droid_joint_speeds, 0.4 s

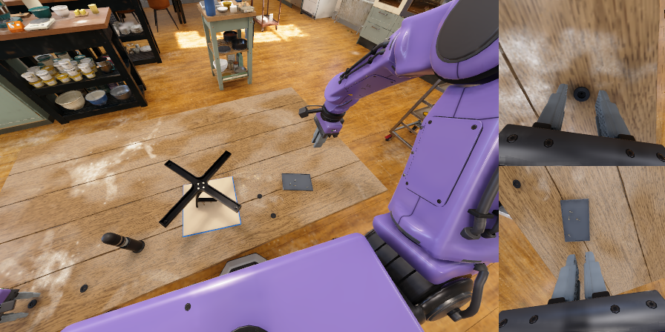R joints 153 6 -19 109 19 -51 91, 461 -380 282, 1 0 -100, 98 -17 1, 13. L joints 152 125 33 64 -90 -93 57, 248 726 24, 0 0 -100, -94 33 0, 42. Torso joints 809. Base. Camera 119 -19 753, 54 -15 -83, -27 -96 0

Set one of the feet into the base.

[0.00, 0.00, 0.00, 0.00, 0.00, 0.00, 0.00, 0.86, 0.05, 0.00, -0.07, -0.07, -0.02, 0.06, -0.05, 0.55, 0.000, 0.000, 0.000, 0.000]
